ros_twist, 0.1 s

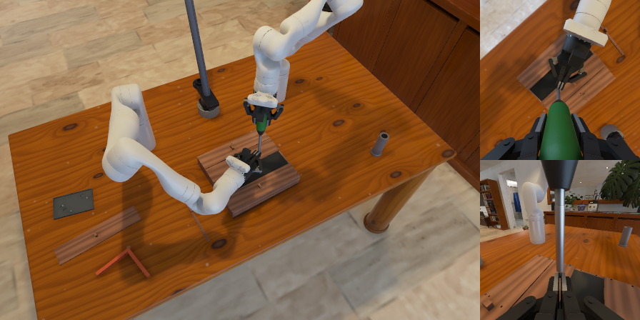R 405 27 885, -49 84 -24, 87 50 0, 2. L 391 48 1065, -1 -3 -100, -63 -78 3, 38. Camera 1078 -391 1966, -51 27 -82, 45 89 1

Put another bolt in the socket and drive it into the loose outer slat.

right_twist: {linear: {x: 0.000, y: 0.000, z: 0.000}, angular: {x: 0.00, y: 0.00, z: 0.00}}
right_gripper: {position: 0.000}
left_twist: {linear: {x: -0.003, y: -0.001, z: -0.005}, angular: {x: -0.02, y: 0.04, z: 1.16}}
left_gripper: {position: 0.000}
